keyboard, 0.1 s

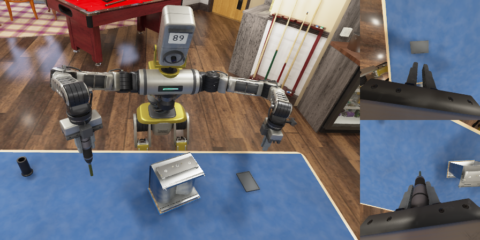R -246 612 567, 0 100 0, 79 0 61, 30. L 456 737 763, 0 100 0, -1 0 -100, 13. Base. Camera 1759, 7 63 77, 99 -11 0

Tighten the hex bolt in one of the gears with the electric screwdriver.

R> d21 f1 w5 q3 x10
